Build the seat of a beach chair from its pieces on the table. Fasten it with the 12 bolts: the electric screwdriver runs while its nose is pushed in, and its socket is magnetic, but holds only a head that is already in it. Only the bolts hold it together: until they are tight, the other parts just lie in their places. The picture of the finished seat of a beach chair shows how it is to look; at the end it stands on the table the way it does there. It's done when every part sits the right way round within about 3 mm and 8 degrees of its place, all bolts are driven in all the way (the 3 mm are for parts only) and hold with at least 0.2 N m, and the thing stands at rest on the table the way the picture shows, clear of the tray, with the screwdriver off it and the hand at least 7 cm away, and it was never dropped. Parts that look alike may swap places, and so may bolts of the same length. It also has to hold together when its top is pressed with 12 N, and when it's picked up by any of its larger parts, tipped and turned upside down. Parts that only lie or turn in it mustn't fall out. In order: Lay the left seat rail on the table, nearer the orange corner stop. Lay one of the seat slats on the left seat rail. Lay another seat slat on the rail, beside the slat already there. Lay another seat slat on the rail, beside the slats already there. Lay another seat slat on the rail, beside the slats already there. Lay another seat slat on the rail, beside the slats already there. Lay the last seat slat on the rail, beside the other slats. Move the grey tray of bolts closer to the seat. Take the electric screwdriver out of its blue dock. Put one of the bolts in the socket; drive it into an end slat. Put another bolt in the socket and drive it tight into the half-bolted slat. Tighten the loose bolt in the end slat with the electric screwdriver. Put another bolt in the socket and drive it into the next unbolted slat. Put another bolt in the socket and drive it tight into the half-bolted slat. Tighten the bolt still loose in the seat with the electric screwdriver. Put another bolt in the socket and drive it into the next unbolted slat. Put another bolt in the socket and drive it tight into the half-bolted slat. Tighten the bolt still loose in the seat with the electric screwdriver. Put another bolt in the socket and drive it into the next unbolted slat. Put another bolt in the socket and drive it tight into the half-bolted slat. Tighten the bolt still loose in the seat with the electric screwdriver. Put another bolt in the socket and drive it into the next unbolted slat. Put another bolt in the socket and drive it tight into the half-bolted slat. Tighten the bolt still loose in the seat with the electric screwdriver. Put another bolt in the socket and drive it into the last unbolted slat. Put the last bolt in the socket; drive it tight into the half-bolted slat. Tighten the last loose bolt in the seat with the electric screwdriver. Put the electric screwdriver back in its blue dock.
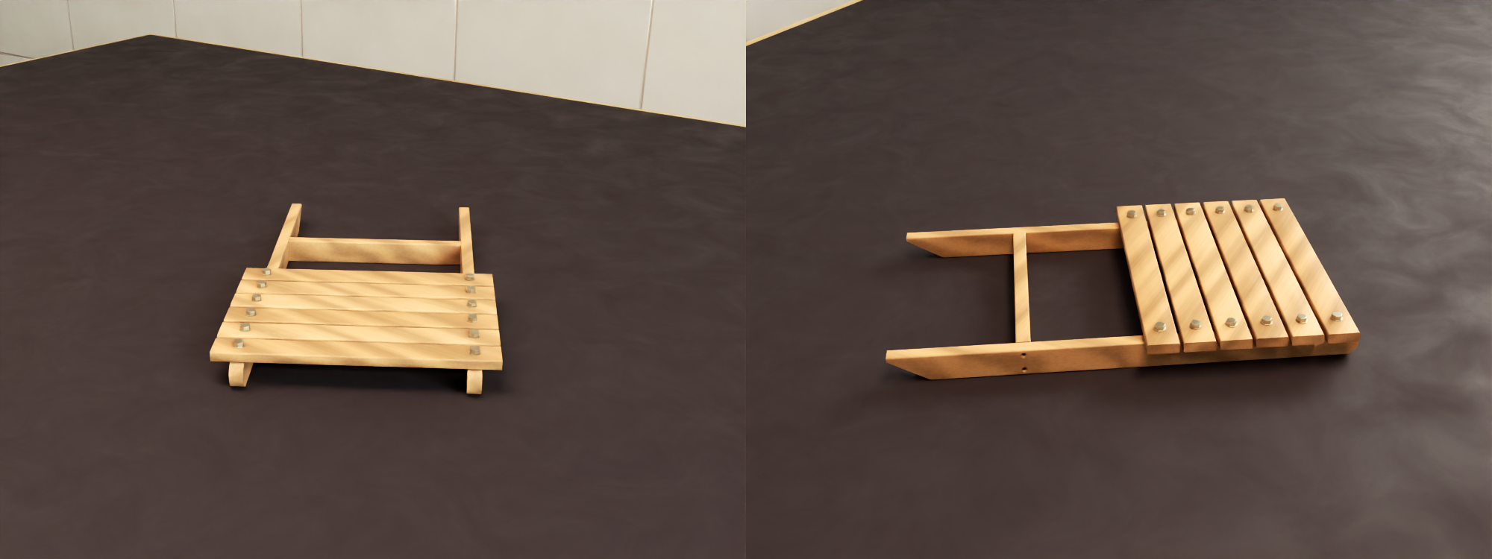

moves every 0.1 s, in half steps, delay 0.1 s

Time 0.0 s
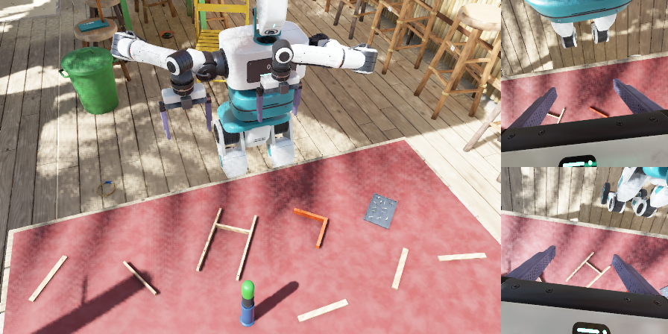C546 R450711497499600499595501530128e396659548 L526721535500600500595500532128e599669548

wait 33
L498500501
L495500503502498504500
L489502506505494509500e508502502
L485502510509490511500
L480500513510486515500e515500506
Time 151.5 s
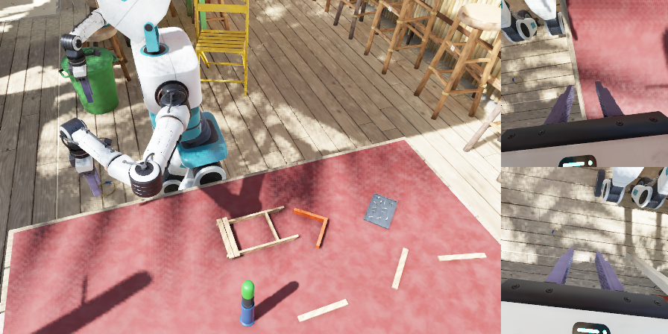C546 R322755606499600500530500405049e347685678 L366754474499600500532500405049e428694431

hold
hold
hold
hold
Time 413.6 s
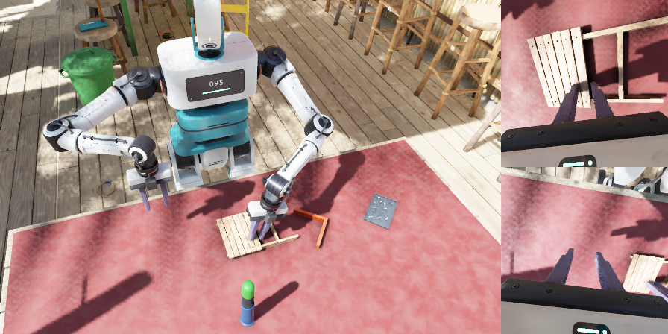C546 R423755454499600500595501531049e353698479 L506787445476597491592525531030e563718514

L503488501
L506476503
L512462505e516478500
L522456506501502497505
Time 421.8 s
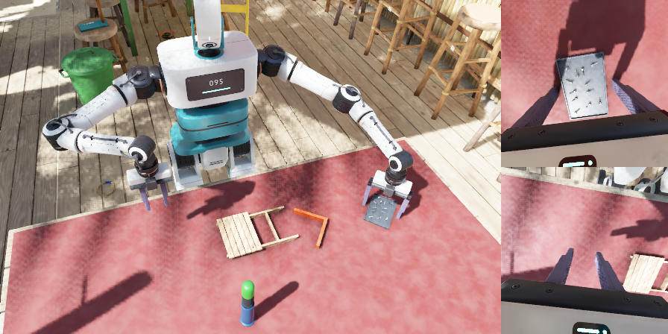C546 R423755454499600500595501531049e353697479 L630793481500600499588499452122e590706542

L500500500500500500460
L500500500500500500460
L500500500500500500490
L500498500500500500490
L500490500500500500490
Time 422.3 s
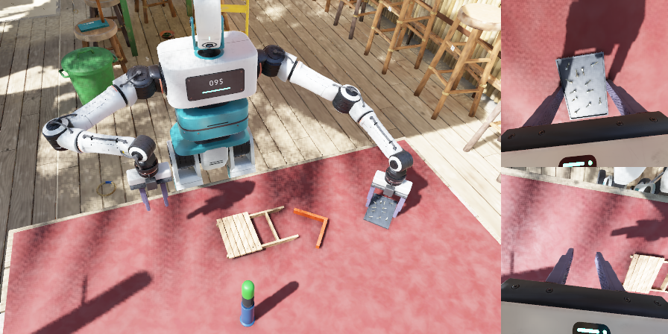C546 R423755454499600500595501531049e353697479 L630793481500600499588499452096e590706542

L500480500
L500460500
L497440499
L489440501498496501500
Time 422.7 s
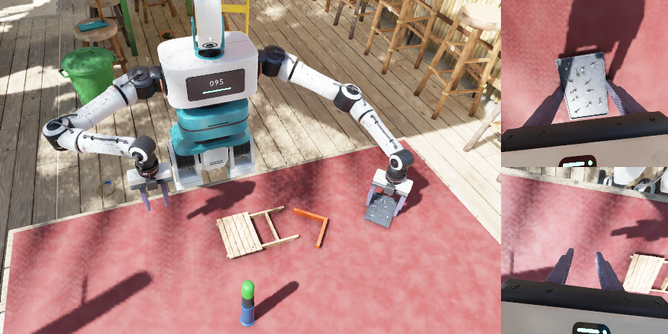C546 R424755454499600500595501531049e353697479 L630790482500600500588500452096e591704543

L477454508498490501500
L461472517500484500500
L448484522500478500500
L438492525499474503500
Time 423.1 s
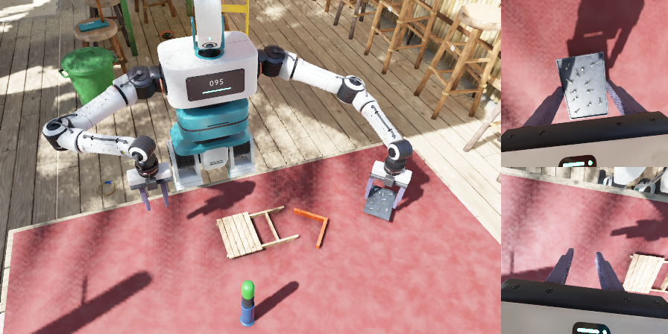C546 R424755454499600500595501531049e353697479 L625781483501600499591499459096e595701551

L435494527499472503500
L431496529501472502500
L431496529501472502500
L433496528499472503500
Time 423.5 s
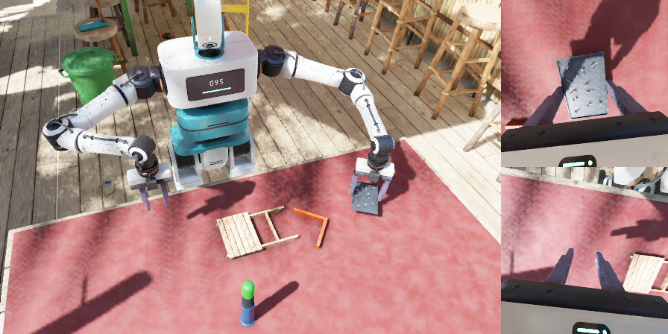C546 R424755454499600500595501531049e353697479 L611780489501600499598499479096e597699562

L435496527499472503500
L435496527501472502500
L433496528501472502500
L433496528501472502500
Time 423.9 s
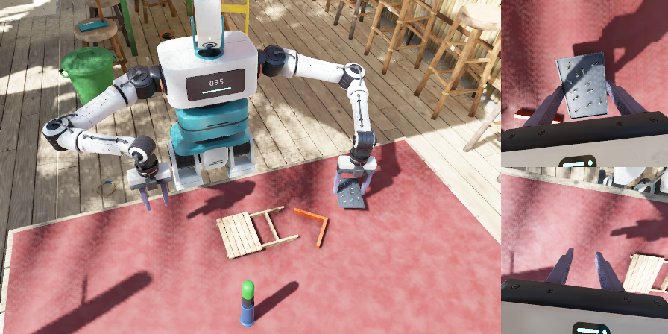C546 R424755454499600500595501531049e353697479 L596781495500600499600500501096e598698568

L435496527500472500500
L437498526500474500500
L443502525501476502500
L455510518499482503500
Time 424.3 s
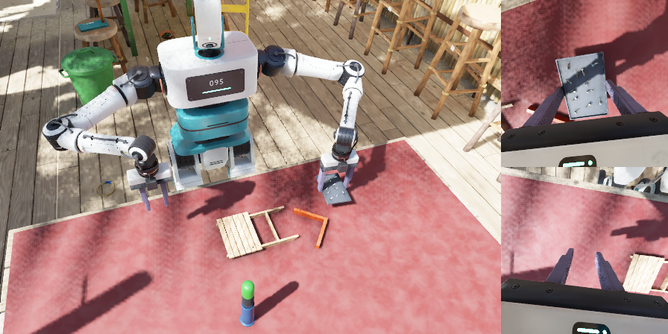C546 R423755454499600500595501531049e353697479 L582781500501600499597499522096e598698572

L472518511499490503500
L487524505500496500500
L495526503500498500500
L497518499
